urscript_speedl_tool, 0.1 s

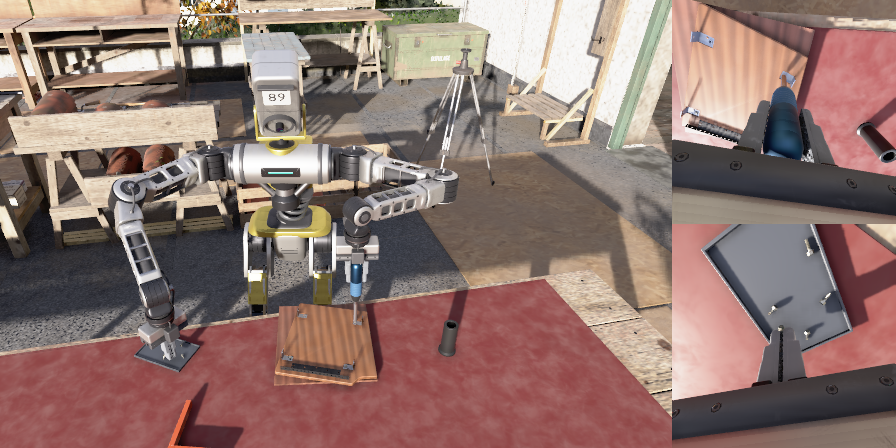R -439 972 891, 0 100 0, 61 0 79, 2. L 58 817 1024, 1 100 1, 100 -1 2, 32. Base. Camera 1005, 0 53 85, 100 0 0

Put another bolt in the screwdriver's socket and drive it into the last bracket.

speedl(in_tool([0.000, 0.000, -0.040, 0.00, 0.00, 0.00]), a=5) # right
rq_move(255) # right
speedl(in_tool([-0.012, 0.007, 0.000, 0.00, 0.00, 0.00]), a=5) # left
rq_move(203) # left
set_base([0.000, 0.000, 0.00])
